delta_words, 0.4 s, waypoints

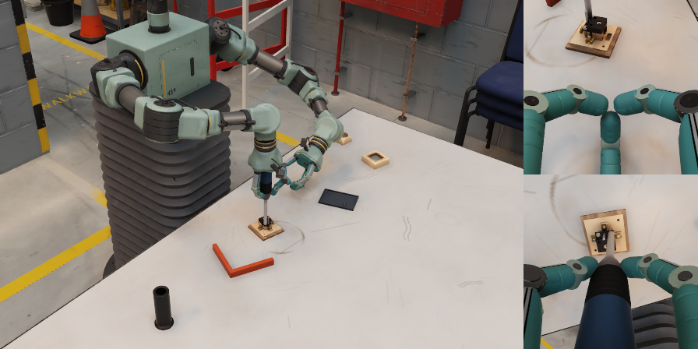R 27 1052 1472, 2 100 2, -100 2 6, 24, tips 0 -21 145, 17 9 144, -17 9 145. L 108 1146 1631, -54 47 -70, -83 -44 35, 7, tips 0 12 133, 10 -6 133, -10 -6 132. Base. Camera 1204, 1 56 83, 100 -2 0

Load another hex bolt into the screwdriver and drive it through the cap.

R down 7 away 1 close 15t499520490i480487487m522484484 L right 0 close 1t500500500i500500500m500500500 B500500500
